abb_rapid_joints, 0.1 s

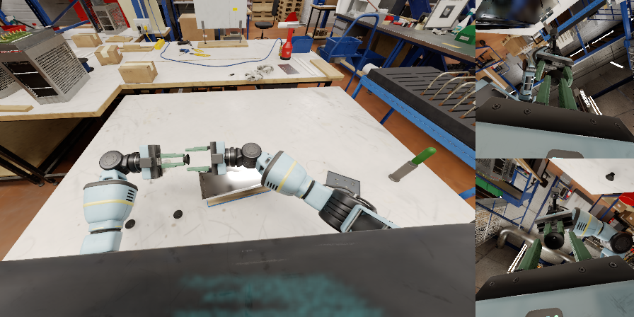R joints 55 12 -57 77 127 -41 -129, 473 129 252, 0 100 0, -71 0 -71, 54. L joints 34 14 4 82 103 -95 -119, 474 160 253, 0 -100 0, 71 1 70, 18. Torso joints 501. Base. Camera 113 -6 663, 65 -5 -76, -8 -100 0
T_ROB_R: MoveAbsJ [54.7,12.3,-57.5,76.9,126.9,-41.2,-129.1], vmax, fine, tool0;
T_ROB_R: g_MoveTo 53.8;
T_ROB_L: MoveAbsJ [34.2,13.7,3.6,82.0,103.1,-95.0,-119.1], vmax, fine, tool0;
T_ROB_L: g_MoveTo 17.6;
Set_torso [501.3];
Set_base [0.0,0.0,0.0];

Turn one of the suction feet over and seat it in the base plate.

T_ROB_R: MoveAbsJ [54.7,12.2,-57.5,76.8,126.8,-41.2,-129.1], vmax, fine, tool0;
T_ROB_R: g_MoveTo 13.8;
T_ROB_L: g_MoveTo 0.0;
Set_base [0.0,0.2,0.0];
